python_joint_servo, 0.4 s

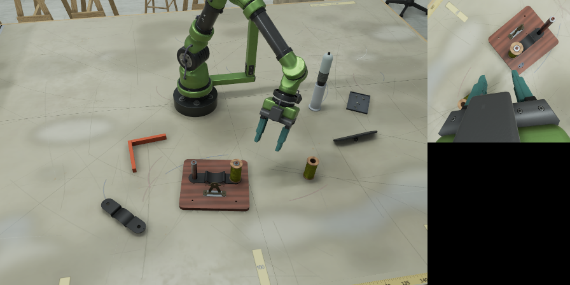R joints -47 20 -10 106 -47 63 77, 385 174 905, 33 -32 -89, -64 -77 4, 56. Camera 1078 -95 1652, -69 11 -72, 15 99 0
arm.servo_j([-0.812, 0.351, -0.183, 1.853, -0.815, 1.102, 1.340])
arm.gripper.move(0.056)

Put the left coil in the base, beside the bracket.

arm.servo_j([-0.686, 0.561, -0.040, 1.472, -0.531, 1.289, 0.956])
